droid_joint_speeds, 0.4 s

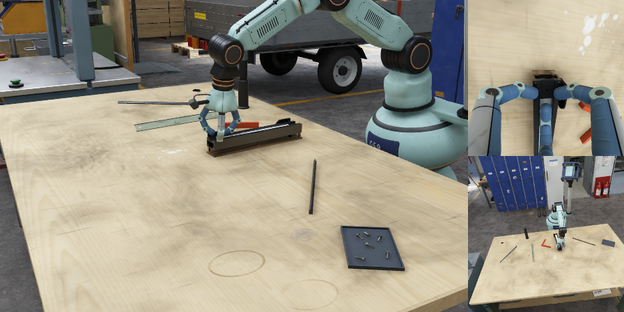R joints 0 42 66 -11 60 118, 609 -44 50, 2 -17 -99, -39 -91 14, 25, tips 0 -22 132, 18 12 133, -15 8 131. Torso joints 155. Base. Camera 1192 1191 489, -43 -84 -34, -89 46 -1

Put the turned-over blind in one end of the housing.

[0.00, -0.01, 0.00, 0.00, 0.00, -0.01, 0.78, 0.000, 0.000, 0.000, 0.004, 0.003, 0.001, 0.000, 0.000, 0.000, 0.000, 0.000, 0.000, 0.000]
